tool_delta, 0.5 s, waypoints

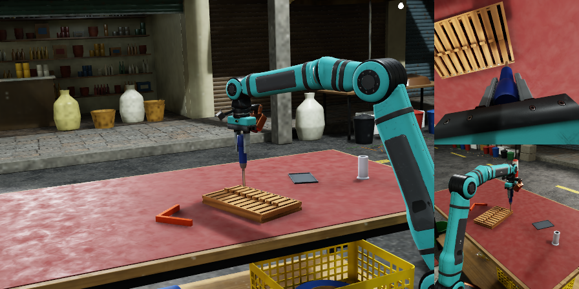R 76 357 1781, -1 100 -1, -62 0 79, 35. Base. Camera 532, -1 19 98, 100 5 0

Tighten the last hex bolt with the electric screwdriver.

R500482498489500500490 B500500500
